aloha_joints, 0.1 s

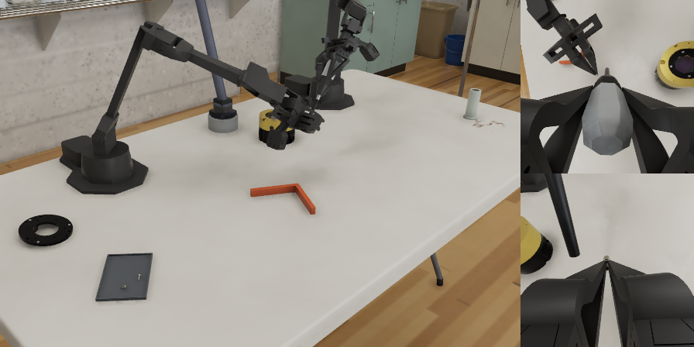R joints 41 25 88 52 46 98, 398 -19 116, -3 73 -68, 100 4 0, 2. L joints 43 8 83 27 65 -86, 360 82 242, 2 -57 -82, -84 44 -33, 33. Camera 1310 -1138 703, -63 63 -45, 70 71 2
[0.744, 0.142, 1.453, 0.464, 1.132, -1.508, 0.50, 0.721, 0.442, 1.537, 0.911, 0.803, 1.711, 0.03]

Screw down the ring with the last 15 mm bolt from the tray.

[0.744, 0.142, 1.453, 0.464, 1.132, -1.508, 0.43, 0.725, 0.437, 1.546, 0.912, 0.797, 1.711, 0.00]
